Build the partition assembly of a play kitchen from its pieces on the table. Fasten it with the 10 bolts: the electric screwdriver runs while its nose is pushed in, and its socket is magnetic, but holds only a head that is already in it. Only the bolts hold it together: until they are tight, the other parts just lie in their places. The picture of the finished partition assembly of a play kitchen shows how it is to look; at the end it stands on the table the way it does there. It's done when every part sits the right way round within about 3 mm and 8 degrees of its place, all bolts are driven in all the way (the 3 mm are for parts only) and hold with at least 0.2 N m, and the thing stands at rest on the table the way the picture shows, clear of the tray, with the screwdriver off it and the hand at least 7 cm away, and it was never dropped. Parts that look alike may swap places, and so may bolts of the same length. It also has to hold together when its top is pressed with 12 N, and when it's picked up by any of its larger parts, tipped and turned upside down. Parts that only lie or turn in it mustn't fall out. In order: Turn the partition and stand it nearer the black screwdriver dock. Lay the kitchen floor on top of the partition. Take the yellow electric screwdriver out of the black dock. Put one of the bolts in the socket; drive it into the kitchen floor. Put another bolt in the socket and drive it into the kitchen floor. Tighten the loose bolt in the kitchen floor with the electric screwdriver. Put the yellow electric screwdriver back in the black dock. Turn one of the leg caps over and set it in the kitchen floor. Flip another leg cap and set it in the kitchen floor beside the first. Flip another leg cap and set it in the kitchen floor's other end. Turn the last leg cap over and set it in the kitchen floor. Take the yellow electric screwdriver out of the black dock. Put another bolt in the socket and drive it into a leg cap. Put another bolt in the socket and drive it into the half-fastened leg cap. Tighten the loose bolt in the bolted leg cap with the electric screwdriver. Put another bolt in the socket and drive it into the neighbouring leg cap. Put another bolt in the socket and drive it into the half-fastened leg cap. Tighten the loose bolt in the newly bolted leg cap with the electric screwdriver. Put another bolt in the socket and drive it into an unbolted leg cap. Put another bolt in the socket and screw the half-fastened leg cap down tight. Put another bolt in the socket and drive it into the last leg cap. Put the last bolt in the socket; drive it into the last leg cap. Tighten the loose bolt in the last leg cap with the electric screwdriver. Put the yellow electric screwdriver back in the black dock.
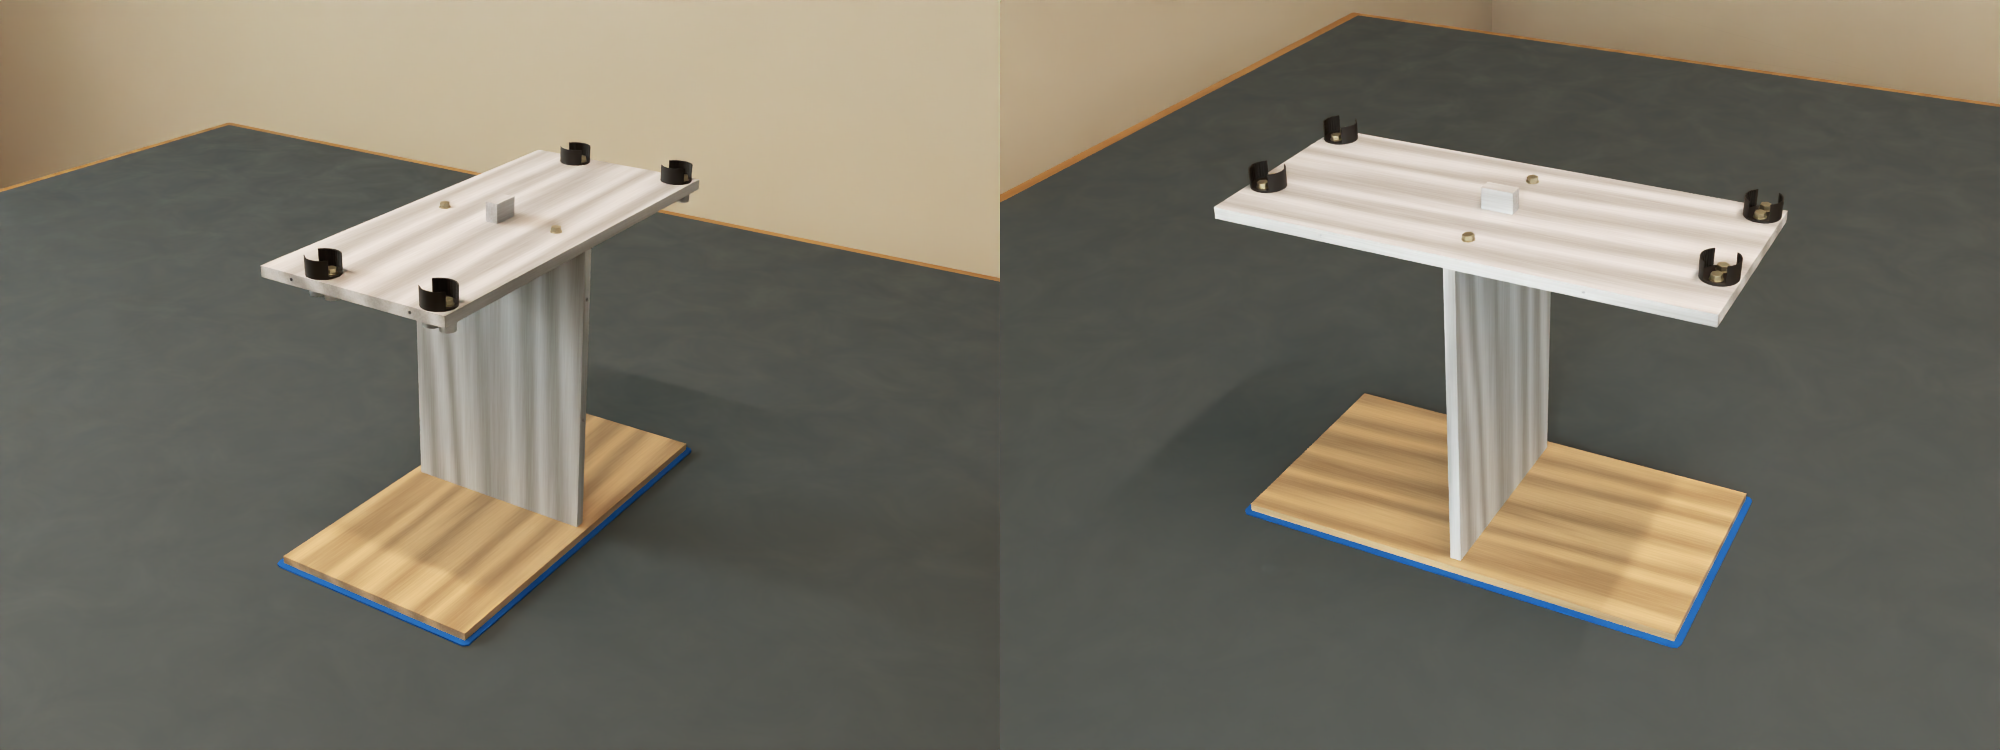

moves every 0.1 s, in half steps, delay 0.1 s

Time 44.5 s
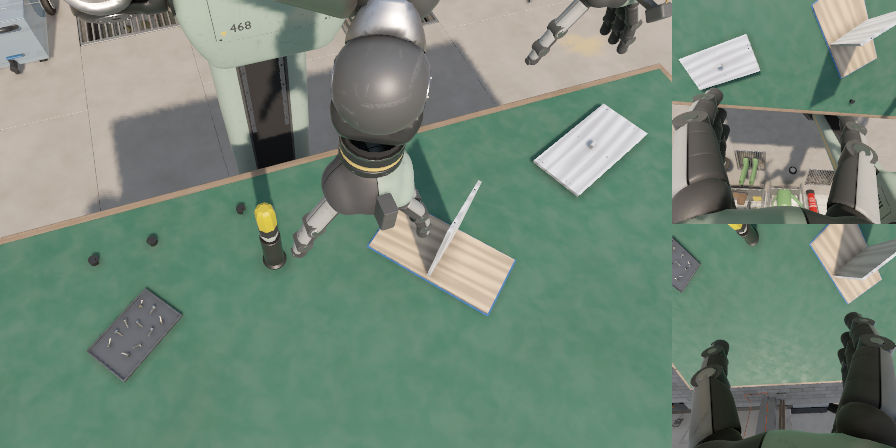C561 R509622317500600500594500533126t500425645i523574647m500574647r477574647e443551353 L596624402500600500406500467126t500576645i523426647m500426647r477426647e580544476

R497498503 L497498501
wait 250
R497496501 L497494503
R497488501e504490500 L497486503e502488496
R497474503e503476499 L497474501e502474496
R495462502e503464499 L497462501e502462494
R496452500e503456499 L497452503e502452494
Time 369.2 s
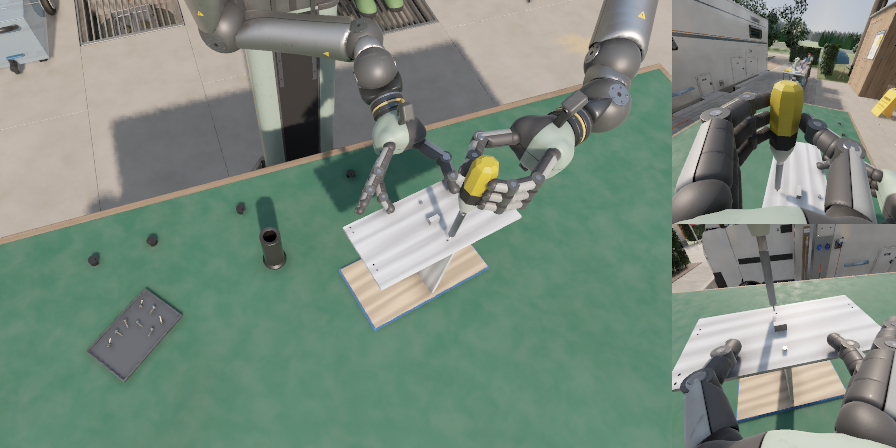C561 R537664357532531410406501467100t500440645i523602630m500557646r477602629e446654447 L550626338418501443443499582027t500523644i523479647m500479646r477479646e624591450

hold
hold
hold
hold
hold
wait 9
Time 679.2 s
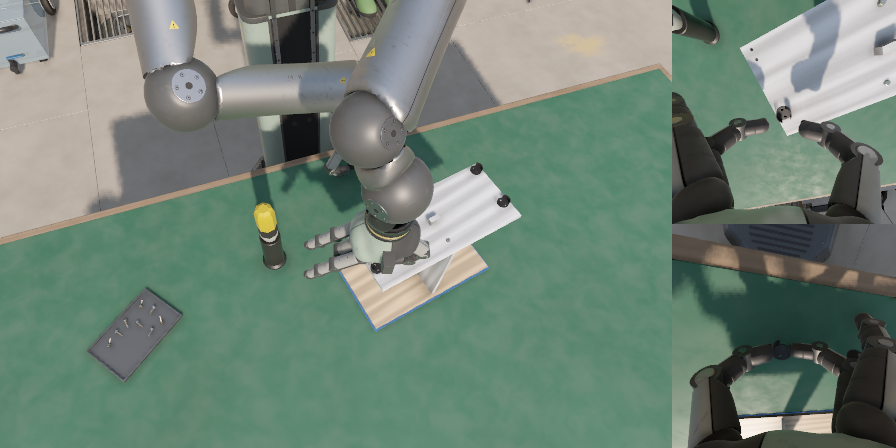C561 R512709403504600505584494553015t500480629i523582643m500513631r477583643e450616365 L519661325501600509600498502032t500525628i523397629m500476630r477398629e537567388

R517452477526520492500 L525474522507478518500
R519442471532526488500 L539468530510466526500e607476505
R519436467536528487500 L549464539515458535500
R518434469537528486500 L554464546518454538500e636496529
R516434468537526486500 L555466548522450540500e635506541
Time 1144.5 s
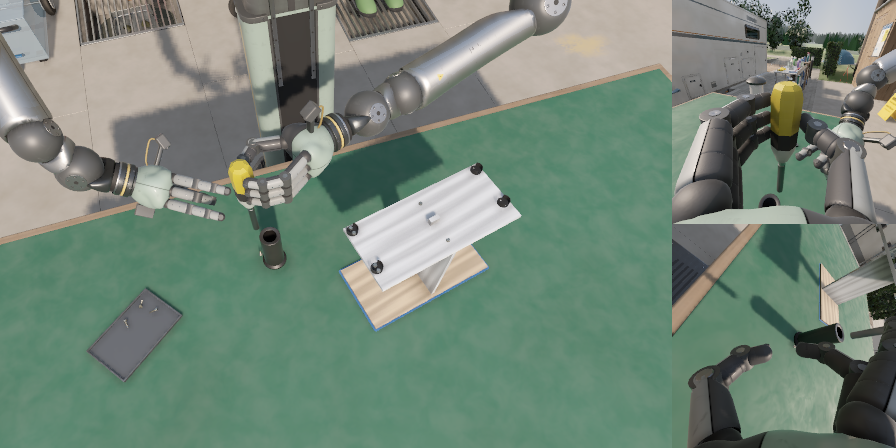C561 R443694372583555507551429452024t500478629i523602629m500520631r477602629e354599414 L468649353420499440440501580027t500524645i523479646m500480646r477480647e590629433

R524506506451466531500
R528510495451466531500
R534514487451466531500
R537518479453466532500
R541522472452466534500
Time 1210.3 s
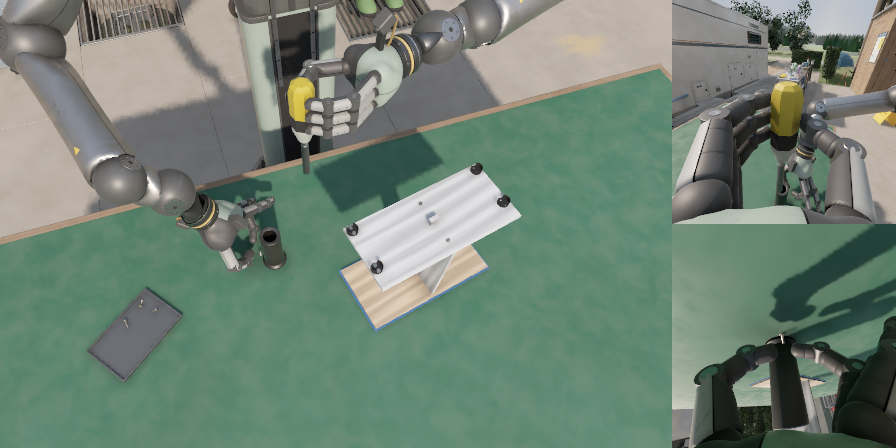C561 R462710354545589503514490599014t500484629i523602629m500515631r477601631e381630404 L492616361420499440440501580027t500524645i523480646m500480646r477480647e614609444

R510516502
R510518502
R508512501
R505508502
R503504503
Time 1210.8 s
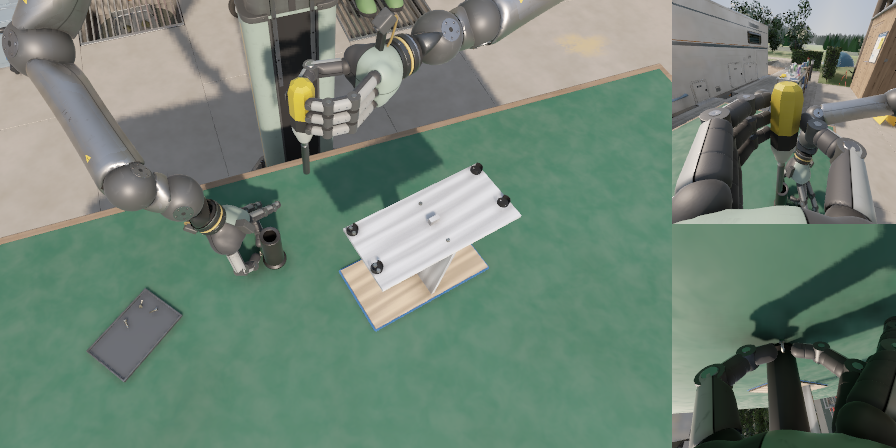C561 R465714353545589503514490599014t500484629i523602629m500515631r477601631e383632404 L492616361420499440440501580027t500524645i523480646m500480646r477480647e614609444

R501502503
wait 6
Rt500501500m500499500r500502498
hold
Rt500503499i500499501m500497499r500501499
Rt500504498i500494505m500494497r500498502
Rt500505497m500493496r500494504
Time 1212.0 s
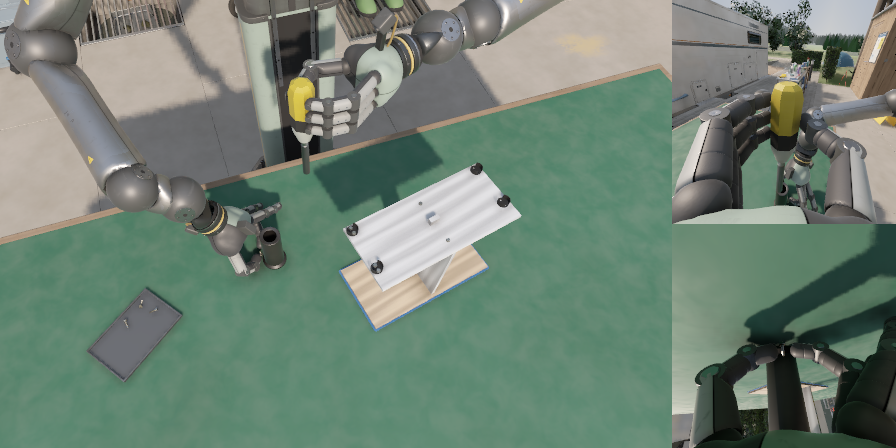C561 R465715354545589503514490599011t500485629i523602629m500513630r477600632e383632404 L492616361420499440440501580027t500524645i523480646m500480646r477480647e614609444

Rt500504498i500494505r500493506
Rt500503499i500494505m500496499r500493505
Rt500503500i500493505r500493504
Ri500493505r500493504
Rt500503499i500493504m500498500r500493504
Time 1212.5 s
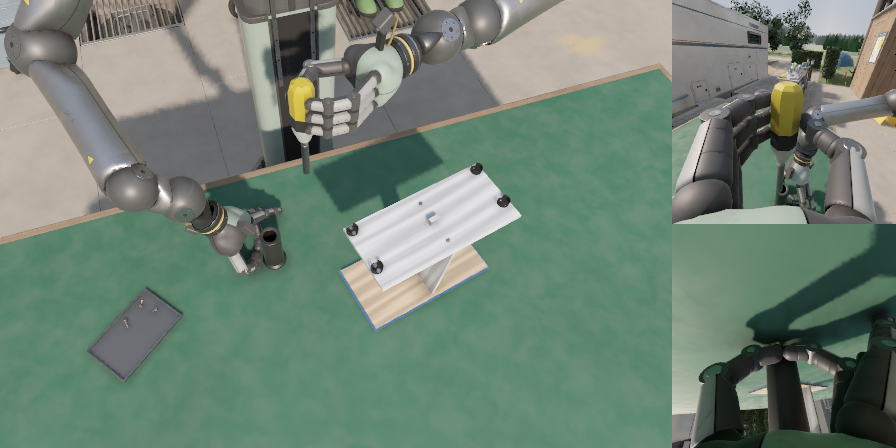C561 R465715354545589503514490599000t500490627i523594636m500507627r477589639e383632404 L492616361420499440440501580027t500524645i523480646m500480646r477480647e614609444

Rt500503499i500493504m500497499r500493504
Ri500493504r500493504
Rt500503499i500493504r500494503
Rm500496499r500496502
Ri500493504r500497501
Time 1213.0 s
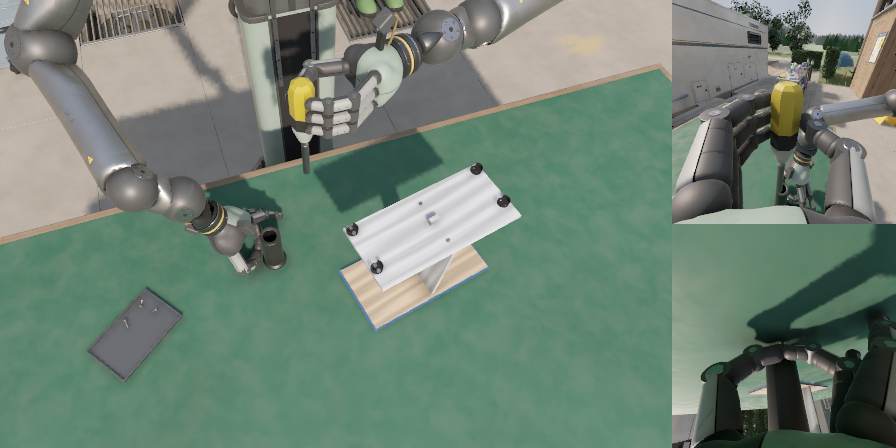C561 R465715354545589503514490599000t500491627i523592637m500507628r477581644e383632403 L492616361420499440440501580027t500524645i523480646m500480646r477480647e614609444

hold
Rt500504498
Ri500493504m500495498
hold
hold
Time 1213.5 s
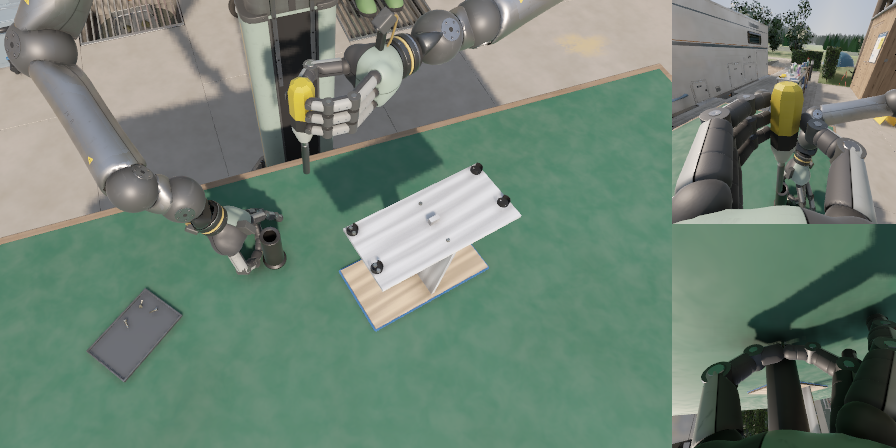C561 R465715354545589503514489599000t500491628i523591638m500507629r477578645e383632403 L492616361420499440440501580027t500524645i523480646m500480646r477480647e614609444

Rt500504498 Li500513496
R500498500
R500496500
R500492500i500493504
R497488501 Li500514495
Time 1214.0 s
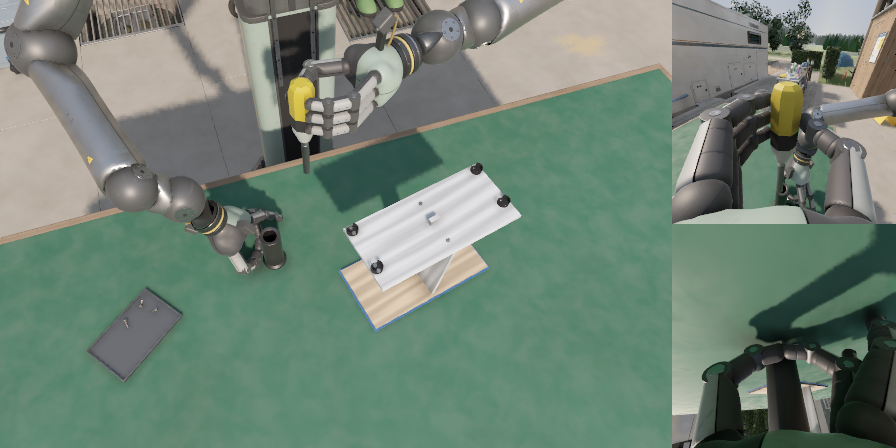C561 R465714354545589503514489599000t500491628i523590638m500506629r477578645e383632403 L492616361420499440440501580027t500524645i523479646m500480646r477480647e614609444

R494482504i500494503
R489476504i500495503
R487472505i500496502
R487472505i500496502m500494497
R493482506500498500500i500496502
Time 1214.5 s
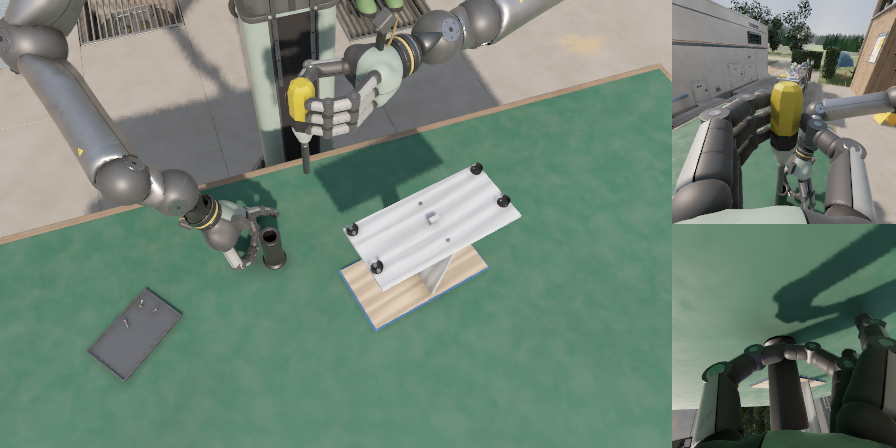C561 R463709354545589503514490599000t500491628i523581643m500506629r477578645e380629404 L492616361420499440440501580027t500524645i523479646m500480646r477480647e614609444

R499494502
R500498500
hold
hold
Rm500496498
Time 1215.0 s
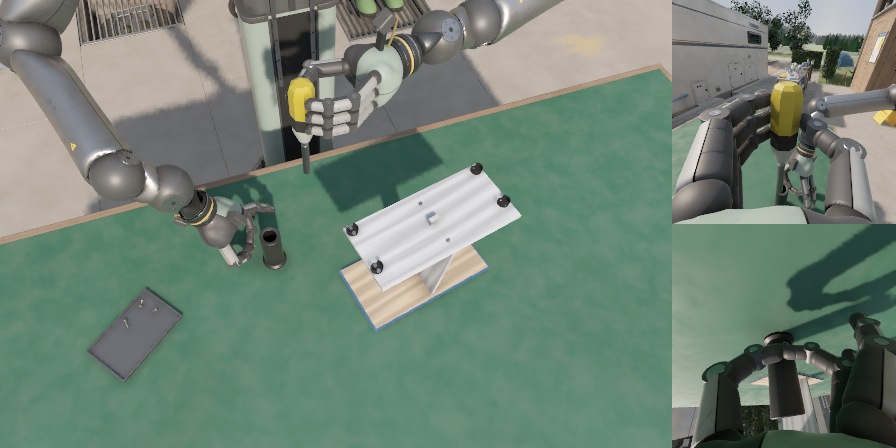C561 R462707354545589503513490599000t500491629i523578645m500505628r477578645e379628403 L492616361420499440440501580027t500524645i523479646m500480646r477480647e614609444

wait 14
Lr500514496
Lm500513496
hold
hold
Lr500514495
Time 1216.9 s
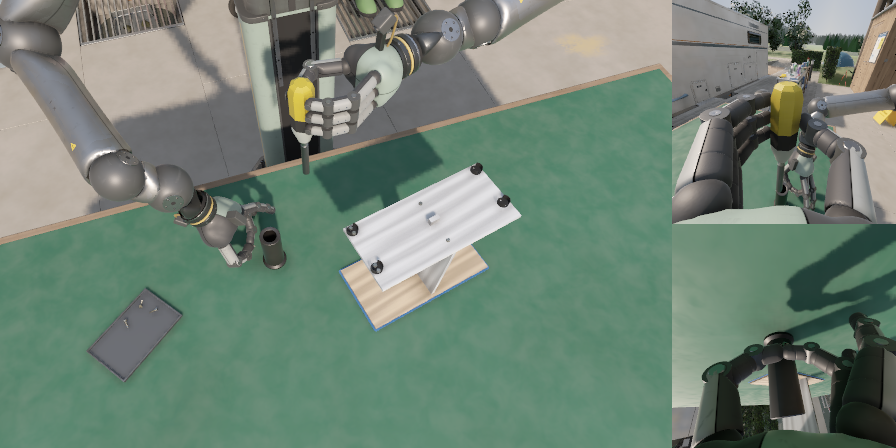C561 R462707354545589503513490599000t500491629i523578645m500505628r477578645e379628403 L492616361420499440440501580027t500524645i523479646m500480646r477480647e614609444

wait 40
Li500513496
hold
hold
R498498504501500503500
R492500503501500507500
R485500504503500512500
R476502509506500520500
R468502508510500526500e514484458
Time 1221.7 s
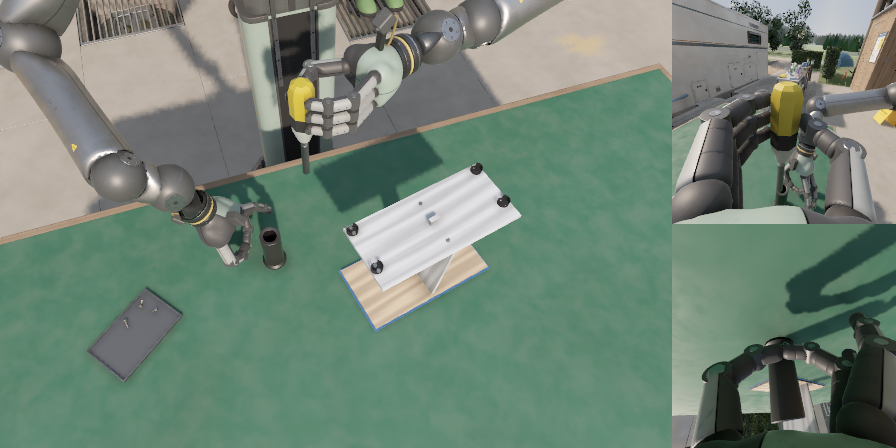C561 R458708355536593506514489598000t500491629i523578645m500505628r477578645e380627401 L492616361420499440440501580027t500524645i523479646m500480646r477480647e614609444

R463504510512500533500e517474440
R462506507512500538500e525474432
R464508508512498538500e538480434
R468506508513498536500e545474428
R474508510513500536500e549458417
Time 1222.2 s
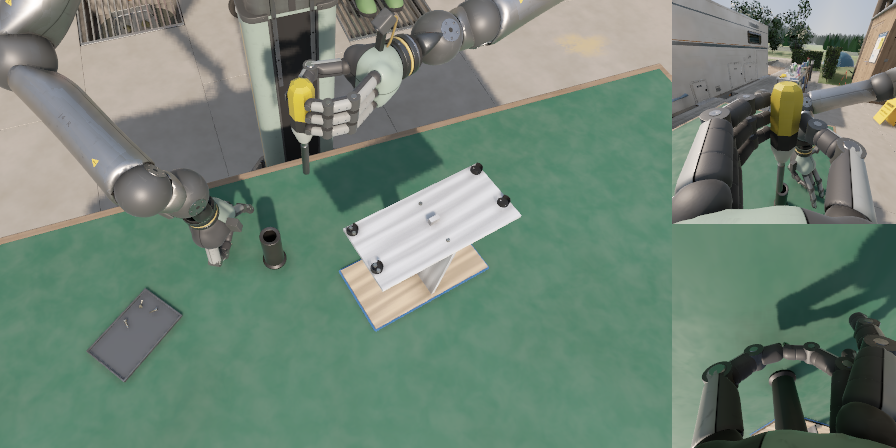C561 R449710357508599515517484597000t500491629i523578645m500505628r477578645e385622388 L492616361420499440440501580027t500524645i523479646m500480646r477480647e614609444

R475508507510500533500e552454422
R479510504508500527500e550466441
R484512506505500518500e540482463
R493512506502498510500
R497508503e516496488
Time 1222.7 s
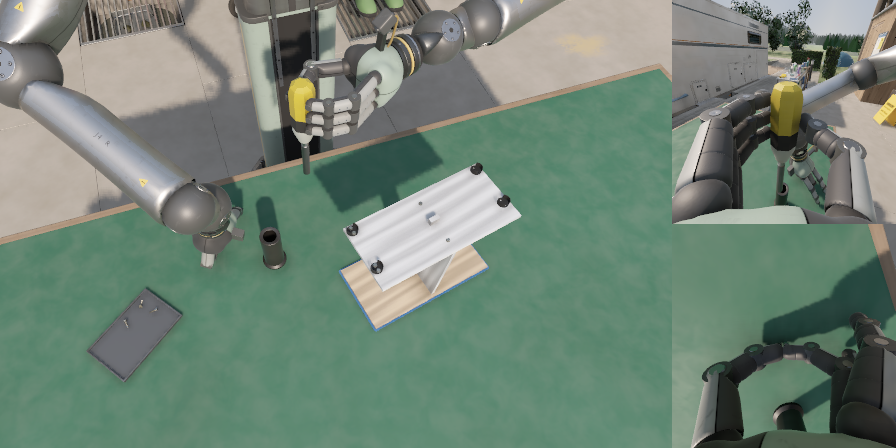C561 R443713358485596523522481596000t500491629i523578645m500505628r477578645e396613371 L492616361420499440440501580027t500524645i523479646m500480646r477480647e614609444

R501506503502500501500
Rt500502499i500511495m500499500r500512494
R500500504t500499500i500514492m500502502r500517491e504496495
Rt500496500i500517490m500505502r500518489
Ri500513491r500512492
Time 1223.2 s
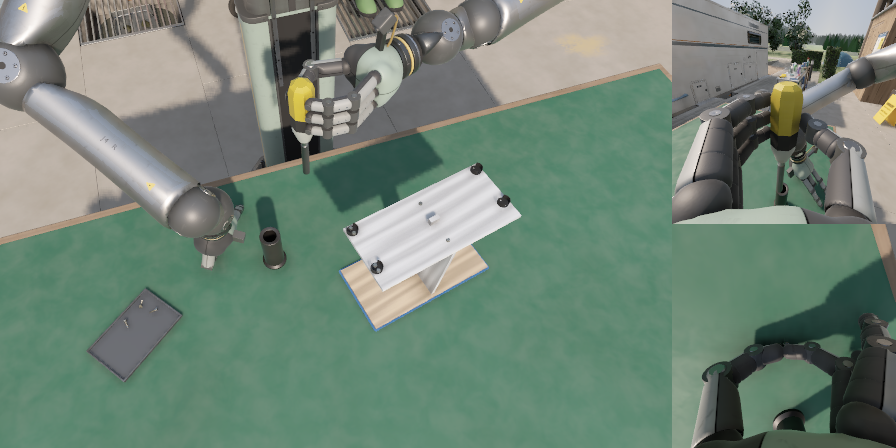C561 R443715358483596524522480596000t500491629i523588640m500507630r477591639e398612369 L492616361420499440440501580027t500524645i523479646m500480646r477480647e614609444

Ri500512491r500508493
Rm500502500r500507494
Rt500497500i500505496m500503500
Rt500496500m500505500
Rt500496500
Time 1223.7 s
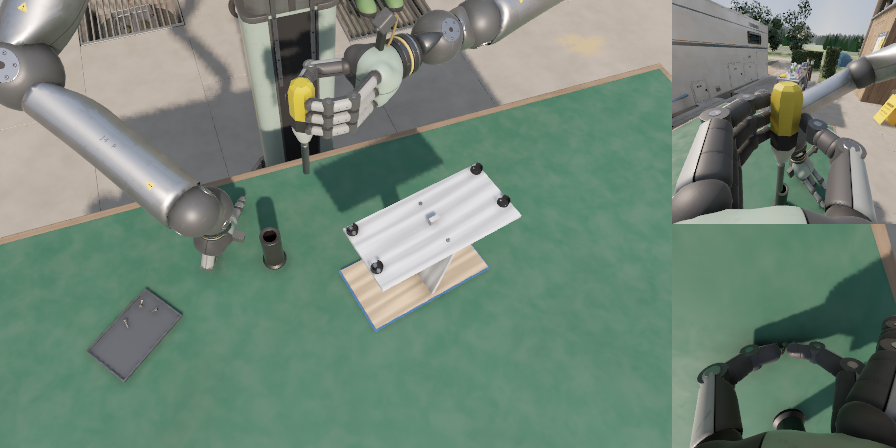C561 R443715358484596523522480596007t500487629i523602630m500511630r477602629e398612369 L492616361420499440440501580027t500524645i523479646m500480646r477480647e614609444

hold
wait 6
R501496503
R499488502e501490494
R500484500495500496500t500501500e487480494
R502486501488498488500t500503499i500499501m500497498r500499501 Lr500515495
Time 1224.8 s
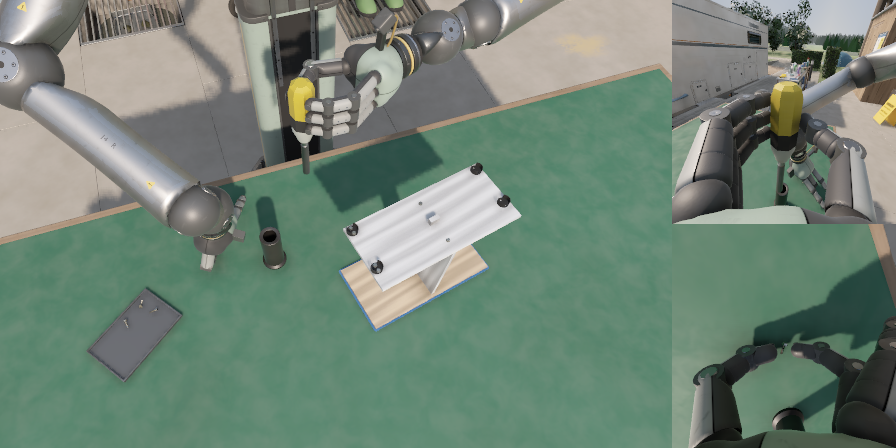C561 R443714358484596523522480596014t500484629i523602629m500515630r477603629e397611369 L492616361420499440440501580027t500524645i523479646m500480646r477480647e614609444

R503488503481498483500t500505498i500494505m500494497r500496504
R501488503480498480500m500493497r500492506
R502490501484500482500i500494505r500493506
R502492501486500487500t500503499i500494505m500497499r500494505
R504496502491500492500t500498502i500506495m500504503r500506495
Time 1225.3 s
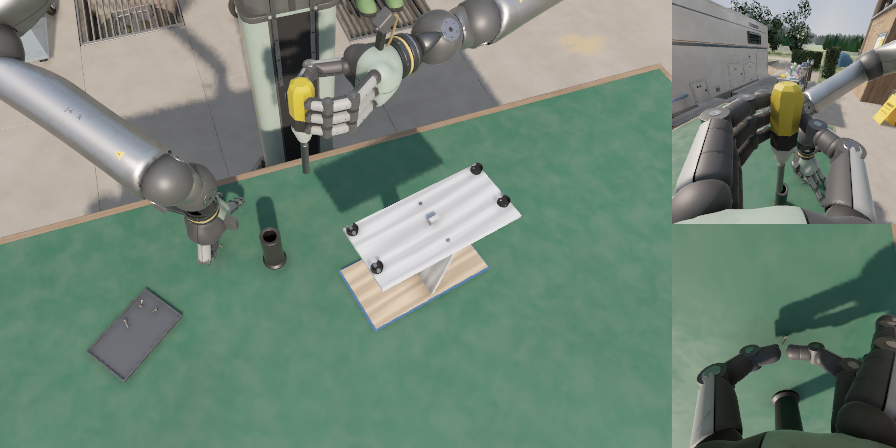C561 R443711357497600509519492598003t500488627i523597634m500509628r477596634e385606374 L492616361420499440440501580027t500524645i523479646m500480646r477480647e614609444

Ri500507494m500504503
R499498502i500505495r500504496
Ri500503497r500504496
Ri500503497r500504496
Ri500504496r500505496
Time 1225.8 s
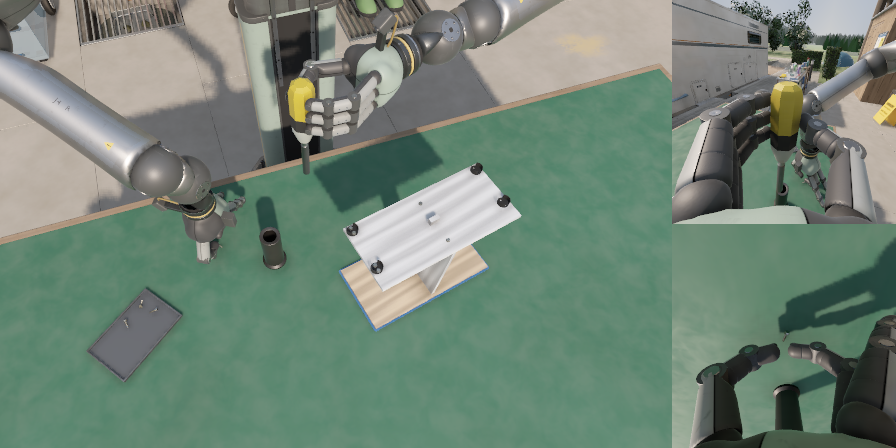C561 R444710357501600505519495598008t500486629i523599632m500512630r477598633e381605376 L492616361420499440440501580027t500524645i523479646m500480646r477480647e614609444

hold
Rr500503498
Rr500503497
hold
hold
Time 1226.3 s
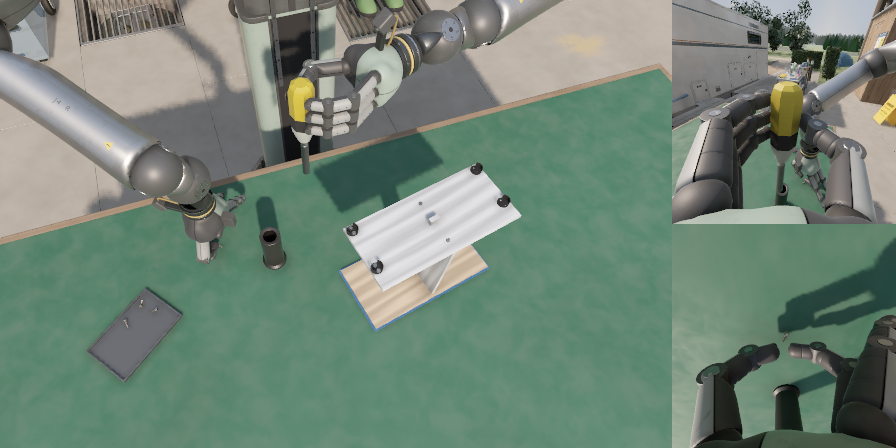C561 R444710357501600505519495598008t500486629i523599632m500512630r477601630e381605376 L492616361420499440440501580027t500524645i523479646m500480646r477480647e614609444

hold
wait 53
R503506503500518500500
R504516506500542500500
R502520505500546500500e504510502
R501516503500536500500
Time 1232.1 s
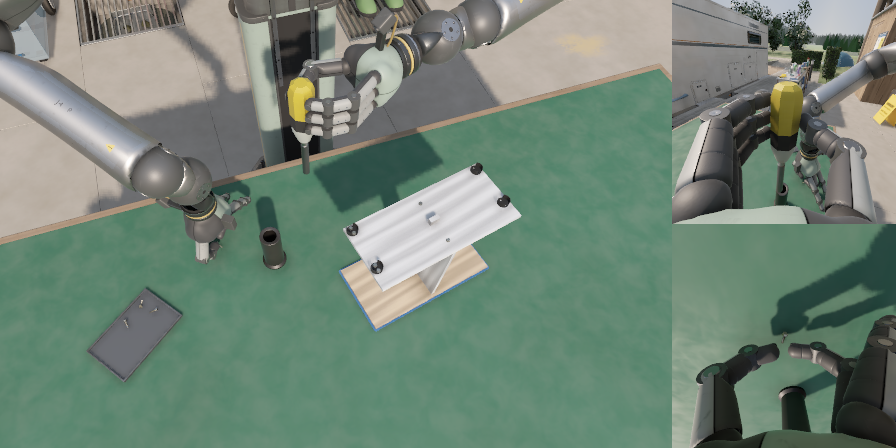C561 R444713358502600505538495593008t500486629i523599632m500512630r477603629e382606377 L492616361420499440440501580027t500524645i523479646m500480646r477480647e614609444

R501510503500520500500
R501504503
R499502502
hold
hold
